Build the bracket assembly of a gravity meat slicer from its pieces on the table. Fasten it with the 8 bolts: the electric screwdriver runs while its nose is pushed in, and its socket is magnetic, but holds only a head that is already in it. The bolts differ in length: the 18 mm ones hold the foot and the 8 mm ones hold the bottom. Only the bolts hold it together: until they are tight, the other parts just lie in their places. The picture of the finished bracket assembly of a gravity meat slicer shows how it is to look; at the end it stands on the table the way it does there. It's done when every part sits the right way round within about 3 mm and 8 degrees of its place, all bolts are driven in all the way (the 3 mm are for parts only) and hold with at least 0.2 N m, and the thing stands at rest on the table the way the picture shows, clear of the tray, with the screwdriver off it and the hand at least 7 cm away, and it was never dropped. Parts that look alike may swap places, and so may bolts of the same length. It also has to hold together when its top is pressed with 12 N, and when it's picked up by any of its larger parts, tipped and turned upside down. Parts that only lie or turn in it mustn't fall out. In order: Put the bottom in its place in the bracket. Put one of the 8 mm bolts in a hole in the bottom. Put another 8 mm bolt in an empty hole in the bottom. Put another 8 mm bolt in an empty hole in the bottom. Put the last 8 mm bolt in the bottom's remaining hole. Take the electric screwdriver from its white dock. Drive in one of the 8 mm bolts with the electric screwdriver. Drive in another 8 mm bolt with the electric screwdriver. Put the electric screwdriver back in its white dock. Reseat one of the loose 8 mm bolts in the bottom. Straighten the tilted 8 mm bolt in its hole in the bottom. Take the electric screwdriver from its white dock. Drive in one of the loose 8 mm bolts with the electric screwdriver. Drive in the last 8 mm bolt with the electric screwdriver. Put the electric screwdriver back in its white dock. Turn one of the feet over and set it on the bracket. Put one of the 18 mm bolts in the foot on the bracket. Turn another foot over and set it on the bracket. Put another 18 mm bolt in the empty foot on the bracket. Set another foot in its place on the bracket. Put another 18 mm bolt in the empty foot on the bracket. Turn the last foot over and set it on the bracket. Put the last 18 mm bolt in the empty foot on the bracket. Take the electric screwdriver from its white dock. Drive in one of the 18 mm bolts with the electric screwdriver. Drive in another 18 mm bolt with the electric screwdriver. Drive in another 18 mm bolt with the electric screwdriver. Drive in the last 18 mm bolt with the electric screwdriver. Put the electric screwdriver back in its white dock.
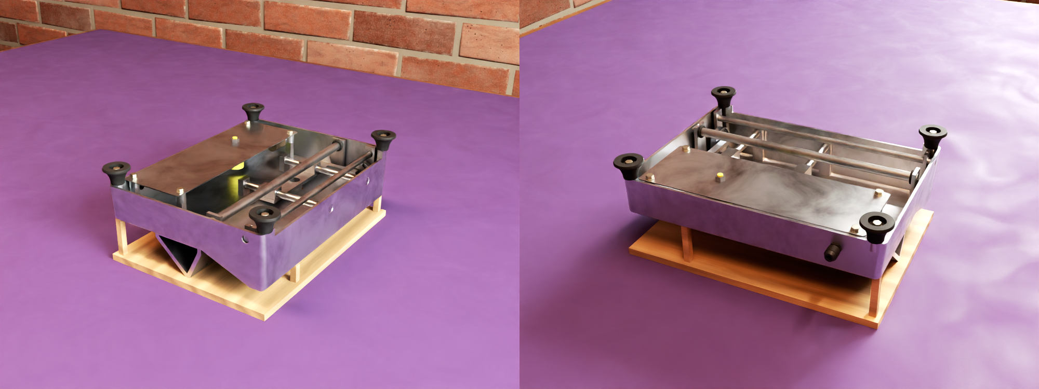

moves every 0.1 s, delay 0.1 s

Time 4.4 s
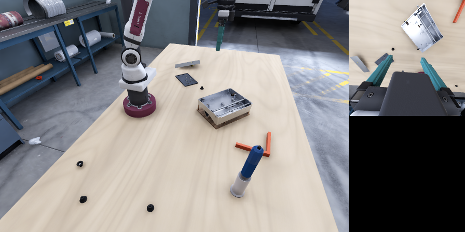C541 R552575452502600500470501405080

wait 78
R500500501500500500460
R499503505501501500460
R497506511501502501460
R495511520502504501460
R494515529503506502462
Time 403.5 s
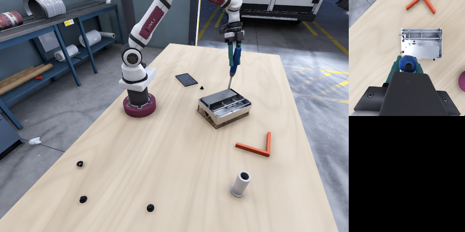C541 R575597450515593466408501461029

hold
hold
hold
hold
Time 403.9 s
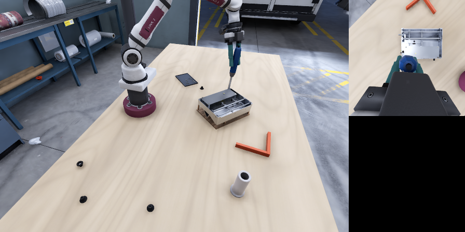C541 R575597450515593466408501461029

hold
hold
R500504500
hold
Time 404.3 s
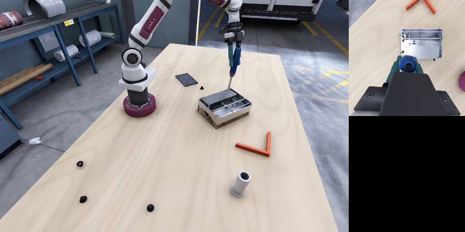C541 R575597450515593466408501461029

hold
hold
hold
hold
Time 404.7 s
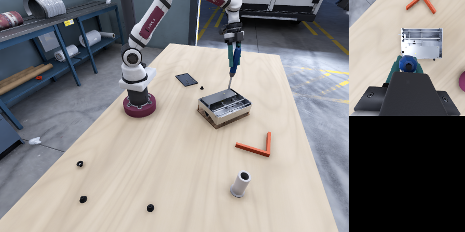C541 R575598450515593466408501461029

hold
hold
hold
hold
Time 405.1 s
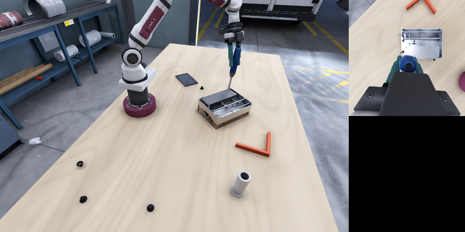C541 R575597450515593466408501461029

hold
hold
hold
hold
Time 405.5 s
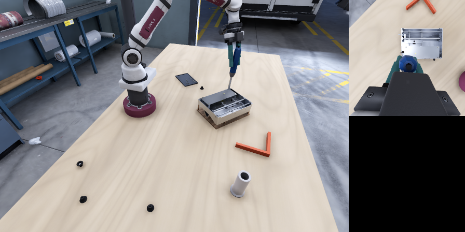C541 R575597450515593466408501461029

hold
hold
hold
hold
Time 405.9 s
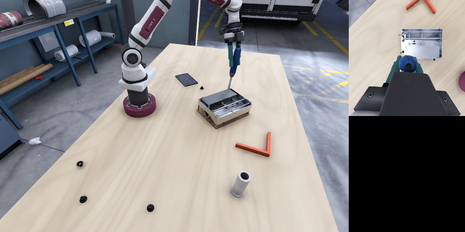C541 R575598450515593466408501461029

hold
R500501500501498500500
R501498500501496500500
R501494500500496500500
